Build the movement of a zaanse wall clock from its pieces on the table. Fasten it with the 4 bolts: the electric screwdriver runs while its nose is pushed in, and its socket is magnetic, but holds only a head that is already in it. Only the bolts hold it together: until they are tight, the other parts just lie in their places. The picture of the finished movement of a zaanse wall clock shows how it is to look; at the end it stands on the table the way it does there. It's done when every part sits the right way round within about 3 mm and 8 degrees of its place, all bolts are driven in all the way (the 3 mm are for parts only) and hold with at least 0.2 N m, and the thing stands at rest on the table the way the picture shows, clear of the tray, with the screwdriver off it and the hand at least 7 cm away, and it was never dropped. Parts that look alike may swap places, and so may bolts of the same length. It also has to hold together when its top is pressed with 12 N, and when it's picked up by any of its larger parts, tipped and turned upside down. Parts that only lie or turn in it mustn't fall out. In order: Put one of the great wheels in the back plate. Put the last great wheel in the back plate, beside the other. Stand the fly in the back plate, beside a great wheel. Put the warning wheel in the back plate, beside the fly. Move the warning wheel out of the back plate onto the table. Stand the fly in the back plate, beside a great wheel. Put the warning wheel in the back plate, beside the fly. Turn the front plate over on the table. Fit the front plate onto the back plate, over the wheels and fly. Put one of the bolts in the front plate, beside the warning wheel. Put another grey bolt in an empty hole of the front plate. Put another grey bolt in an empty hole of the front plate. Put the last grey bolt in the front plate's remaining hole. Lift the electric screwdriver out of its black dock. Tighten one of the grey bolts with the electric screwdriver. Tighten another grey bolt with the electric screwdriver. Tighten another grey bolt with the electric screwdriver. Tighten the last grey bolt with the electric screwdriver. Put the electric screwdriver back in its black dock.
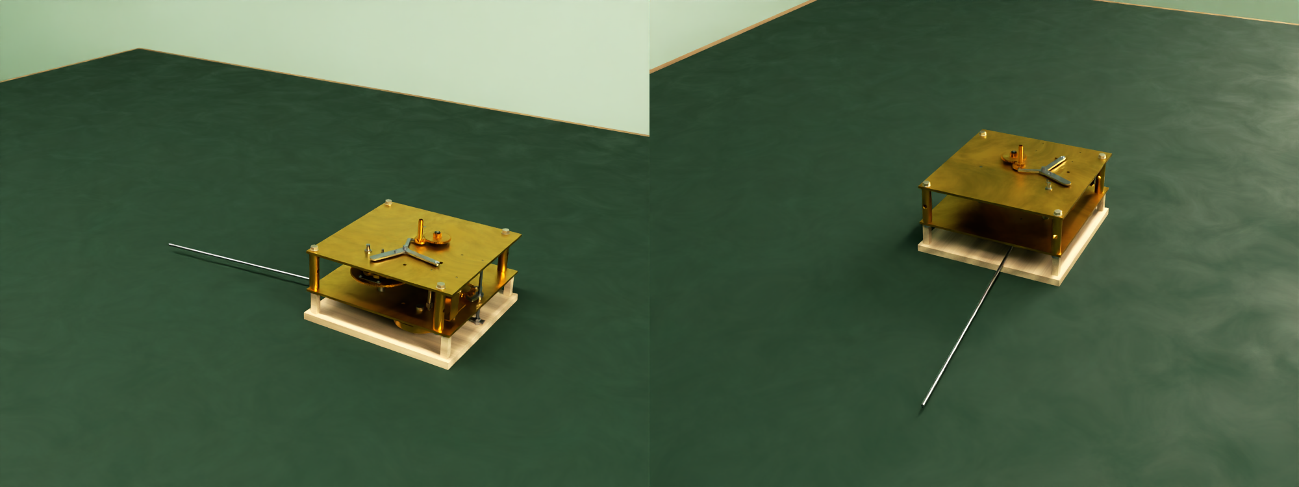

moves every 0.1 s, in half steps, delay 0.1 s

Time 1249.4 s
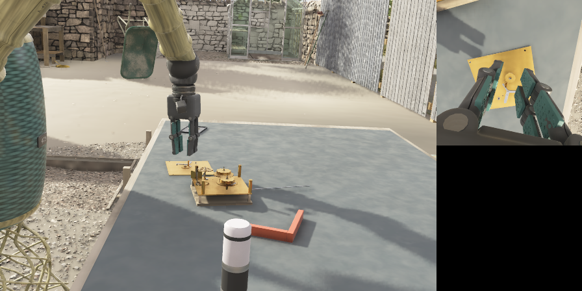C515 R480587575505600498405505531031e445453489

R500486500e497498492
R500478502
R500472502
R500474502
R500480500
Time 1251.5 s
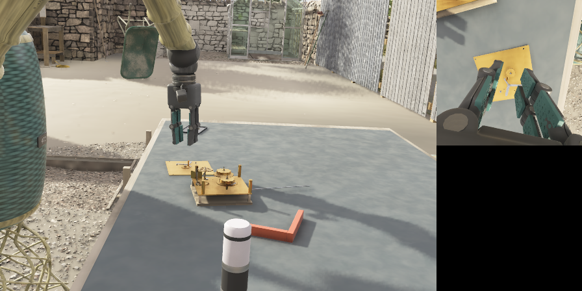C515 R480580575505600498405505531031e442451486

R501498492500486498500e507508483
R501498482498476498500
R500498476498464498506
R502496468500452498500
R503496462498444498504e515526429
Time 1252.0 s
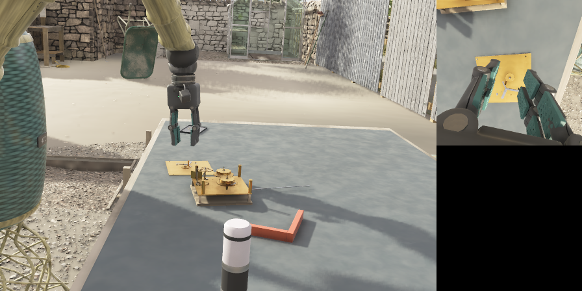C515 R480580571507600499401507508041e444454477

R505498458498442498500
R503498460498442498505
R503496460496440496500
R503496460496440496504
R503498460496442496500e505532433
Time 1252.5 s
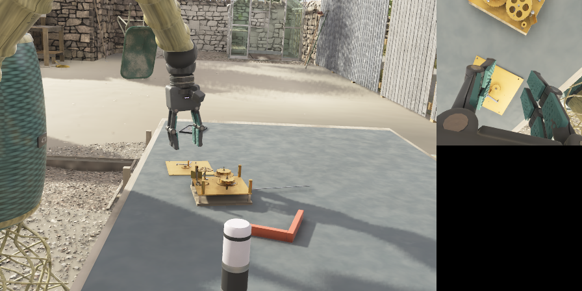C515 R481579561509600501410509458052e446460461

R503496460496442496505
R503496460496442496500
R503496460496442496504
R503496460494440496500e496532440
R501496460494440494505
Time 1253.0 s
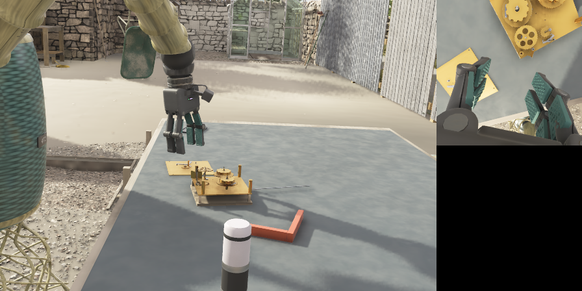C515 R482578549512599503447509416067e446468443

R503498462494442494500
R503498460494442494504e490530445
R503498460494442494500
R503498462494444494500
R502504468494452494503e491530459
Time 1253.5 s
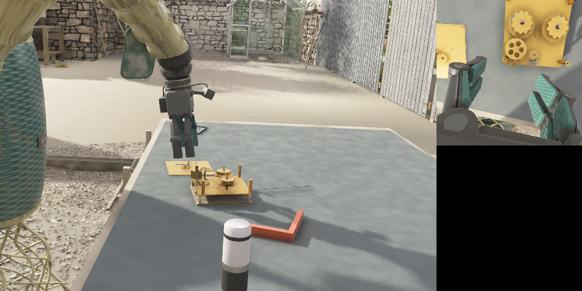C515 R483577538515599505501505400076e443477427

R500514476494462496500
R503524484496476498500
R501526492498488498500
R500522498500494498500
R500518498500498500500
